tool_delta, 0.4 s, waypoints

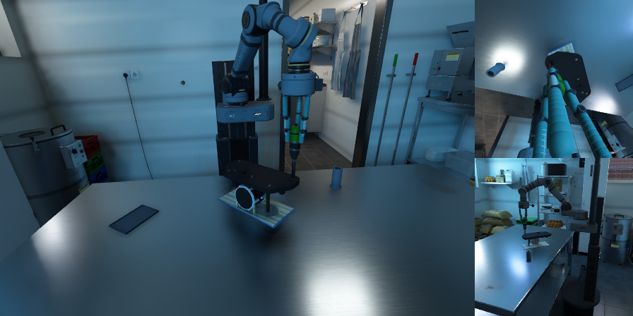R 180 225 722, -1 100 0, -43 0 -90, 35. Base. Camera 512, -2 37 93, 100 5 0

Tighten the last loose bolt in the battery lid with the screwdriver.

R500500504500501500465 B500499500
